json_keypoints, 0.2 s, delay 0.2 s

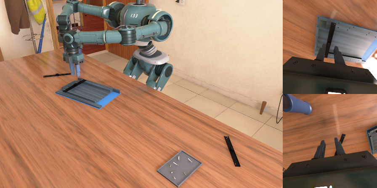R 448 -231 121, 0 0 -100, 1 100 0, 30. L 545 40 93, 0 1 -100, -30 95 1, 27. Base. Camera 1096 1151 647, -60 -62 -50, -73 69 2
{"right": {"points": [447.4, -230.9, 241.5, 447.4, -256.1, 121.5, 447.9, -205.7, 121.5]}, "left": {"points": [545.1, 38.2, 213.3, 538.1, 61.9, 93.5, 552.0, 17.3, 93.0]}, "base": [0.0, 0.0, 0.000]}

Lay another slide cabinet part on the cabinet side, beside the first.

{"right": {"points": [447.4, -230.8, 241.3, 447.6, -256.0, 121.3, 448.1, -205.6, 121.4]}, "left": {"points": [545.1, 37.9, 214.0, 537.9, 61.7, 94.3, 551.8, 17.1, 93.8]}, "base": [0.0, -2.2, 0.000]}
